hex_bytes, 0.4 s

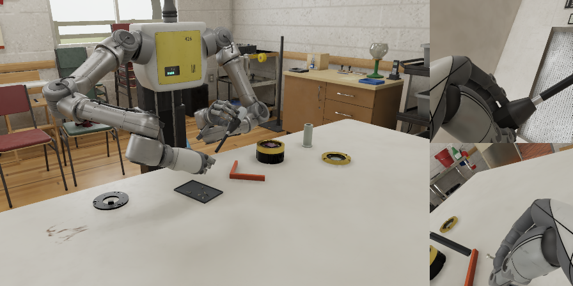R -36 439 1030, 37 44 82, 89 10 -45, 0, tips 19 45 122, 20 56 123, 7 48 68, -11 46 61. L 59 349 1158, 74 15 -66, 31 79 53, 27, tips 15 -29 134, 25 -73 135, 7 -73 135, -12 -72 131. Base. Camera 583, -1 35 94, 100 2 0

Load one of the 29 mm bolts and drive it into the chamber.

800800800800800800FFF8008008008008008008008008008008008008127D97FA8267FD834E13800800800800800800800800800800800800800800800
